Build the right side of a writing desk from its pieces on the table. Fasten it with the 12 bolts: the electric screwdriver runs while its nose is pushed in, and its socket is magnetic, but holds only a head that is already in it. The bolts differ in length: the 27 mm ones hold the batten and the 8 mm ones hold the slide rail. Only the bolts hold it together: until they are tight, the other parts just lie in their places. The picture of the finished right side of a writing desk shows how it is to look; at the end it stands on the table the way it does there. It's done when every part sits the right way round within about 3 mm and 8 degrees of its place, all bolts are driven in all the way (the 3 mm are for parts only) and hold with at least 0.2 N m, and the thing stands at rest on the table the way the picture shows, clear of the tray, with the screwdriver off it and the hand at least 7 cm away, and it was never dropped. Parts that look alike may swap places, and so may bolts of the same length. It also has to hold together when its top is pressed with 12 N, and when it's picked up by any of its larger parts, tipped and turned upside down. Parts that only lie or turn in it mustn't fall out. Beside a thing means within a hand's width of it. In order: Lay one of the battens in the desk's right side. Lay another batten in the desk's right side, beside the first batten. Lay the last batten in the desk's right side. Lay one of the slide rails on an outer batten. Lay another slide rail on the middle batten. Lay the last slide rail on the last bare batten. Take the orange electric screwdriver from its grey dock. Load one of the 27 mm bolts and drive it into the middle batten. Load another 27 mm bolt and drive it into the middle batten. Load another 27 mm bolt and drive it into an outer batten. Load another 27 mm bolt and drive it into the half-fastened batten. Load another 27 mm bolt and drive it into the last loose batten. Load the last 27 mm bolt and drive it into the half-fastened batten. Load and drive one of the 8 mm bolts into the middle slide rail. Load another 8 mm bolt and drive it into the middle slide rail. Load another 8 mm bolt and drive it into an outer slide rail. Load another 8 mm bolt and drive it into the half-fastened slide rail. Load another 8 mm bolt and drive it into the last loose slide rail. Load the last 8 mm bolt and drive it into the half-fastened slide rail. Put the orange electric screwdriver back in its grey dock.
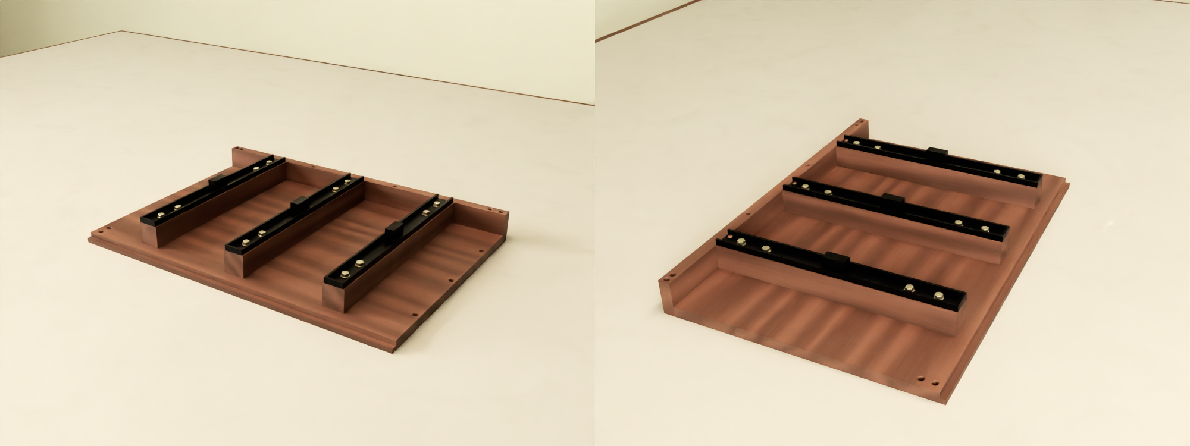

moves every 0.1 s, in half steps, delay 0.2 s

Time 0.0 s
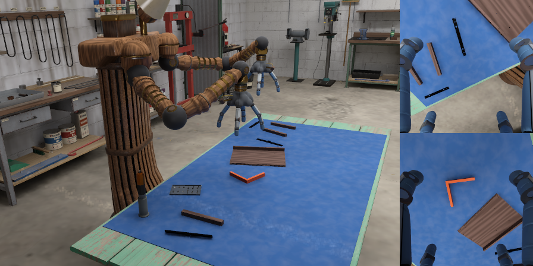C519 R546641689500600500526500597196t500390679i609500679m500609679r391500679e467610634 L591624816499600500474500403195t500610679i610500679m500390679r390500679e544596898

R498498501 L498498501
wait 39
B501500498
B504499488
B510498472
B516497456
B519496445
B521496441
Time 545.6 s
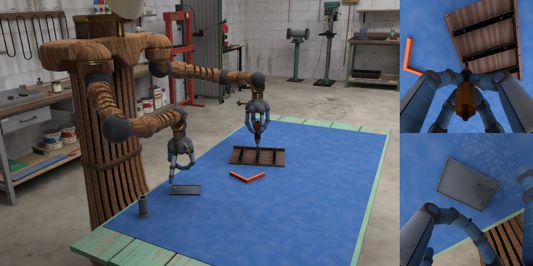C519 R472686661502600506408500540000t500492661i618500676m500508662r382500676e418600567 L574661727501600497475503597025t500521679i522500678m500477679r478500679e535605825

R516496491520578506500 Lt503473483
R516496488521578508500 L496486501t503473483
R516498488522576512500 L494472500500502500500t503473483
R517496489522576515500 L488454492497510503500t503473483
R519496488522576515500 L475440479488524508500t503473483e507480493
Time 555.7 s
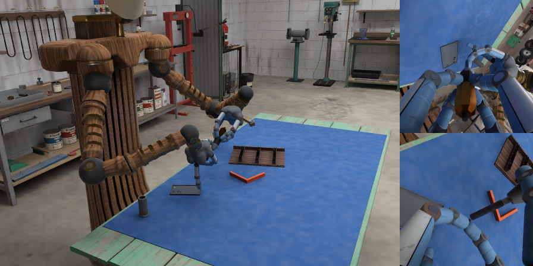C519 R500678654523577560594500465000t500492662i618500676m500507662r382500676e387649583 L520652679448563442565485425025t500521679i522500678m500477679r479500678e517652805

R482516489 Lt504473483e507494502
R490508493 Lt504473483
Lt504473483
Lt504473483
Lt504473483
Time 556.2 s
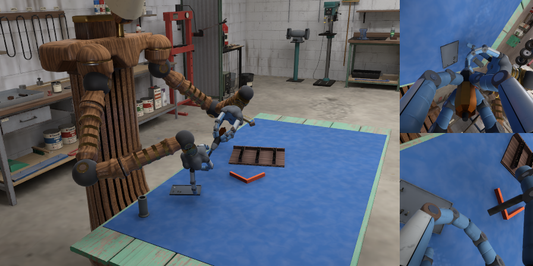C519 R495682651523577560594500465000t500492662i618500676m500507662r382500676e380650584 L520651679448563442565485425025t500521679i522500678m500477679r479500678e517652806

Lt504473483
Lt504473483
Lt504473483
L499498501504494504500t504473483
L497498503511484515500t504473483
L497498503520472528500t504473483
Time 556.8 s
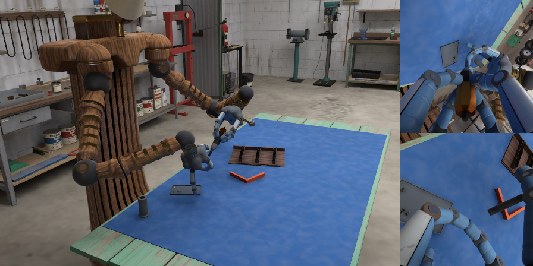C519 R495682651522577560594500465000t500492662i618500676m500507662r382500676e381650584 L520652679448563442565486426025t500521679i522500678m500477679r479500678e517652806

L499498501531458539500t504473483
L501498501539450548500t504473483e505492506
L500496503540448550500t504473483
L500498506540450550500t504473483
L498498504539450551500t504473483
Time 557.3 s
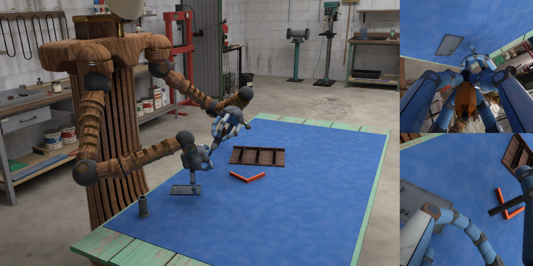C519 R495682651522577560594500465000t500492662i618500676m500507662r382500676e381650584 L520652679448561441585529456025t500521679i522500678m500477679r479500678e517652807

L499498501534458542500t504473483e503494506
L497498500524472529500t504473483i469501480
L499498501513484518500t504473483
Lt504473483
Lt504473483
